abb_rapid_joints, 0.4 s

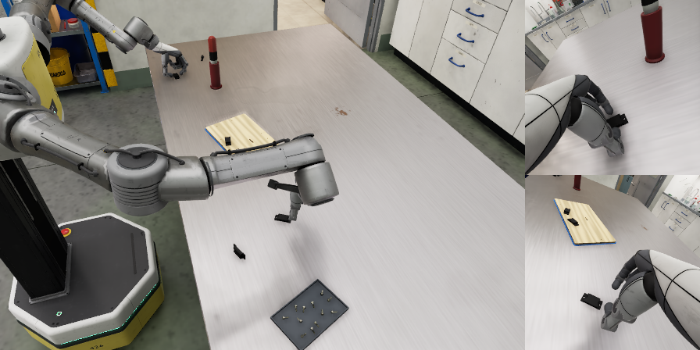R joints 67 66 -68 60 129 -71 -55, 691 -441 55, -18 11 -98, 53 85 0, 15, tips 16 29 122, 17 73 124, 7 47 80, -11 44 71. L joints 7 98 -42 124 33 -28 83, 511 465 5, 4 -21 -98, -99 -16 0, 15, tips 16 -29 122, 18 -73 123, 7 -47 80, -11 -43 72. Torso joints 592. Base. Camera 406 -1070 794, 22 70 -67, 95 -30 0
T_ROB_R: MoveAbsJ [67.4,66.3,-67.8,59.8,129.4,-70.9,-55.1], vmax, fine, tool0;
T_ROB_R: g_MoveTo 15.0;
T_ROB_R: Set_thumb [16.1,28.7,122.3];
T_ROB_R: Set_index [17.4,73.2,124.0];
T_ROB_R: Set_middle [7.0,46.8,80.2];
T_ROB_R: Set_ring [-10.6,43.7,71.3];
T_ROB_L: MoveAbsJ [7.4,97.6,-42.5,123.8,33.3,-28.5,83.3], vmax, fine, tool0;
T_ROB_L: g_MoveTo 14.9;
T_ROB_L: Set_thumb [16.1,-28.8,122.2];
T_ROB_L: Set_index [17.7,-73.1,123.3];
T_ROB_L: Set_middle [6.9,-46.7,80.3];
T_ROB_L: Set_ring [-11.2,-43.4,71.7];
Set_torso [592.5];
Set_base [0.0,0.0,0.0];

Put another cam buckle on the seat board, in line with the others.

T_ROB_R: MoveAbsJ [67.4,66.2,-67.8,59.7,129.4,-71.0,-55.1], vmax, fine, tool0;
T_ROB_R: Set_thumb [16.3,28.7,121.9];
T_ROB_R: Set_index [17.6,72.8,124.2];
T_ROB_R: Set_middle [7.0,46.8,80.3];
T_ROB_R: Set_ring [-10.6,43.7,71.0];
T_ROB_L: MoveAbsJ [7.3,97.0,-42.6,123.4,32.9,-28.5,83.1], vmax, fine, tool0;
T_ROB_L: g_MoveTo 15.0;
T_ROB_L: Set_thumb [16.0,-28.7,122.5];
T_ROB_L: Set_middle [6.9,-47.2,80.2];
T_ROB_L: Set_ring [-11.2,-43.3,71.7];
Set_base [0.0,-0.1,0.0];
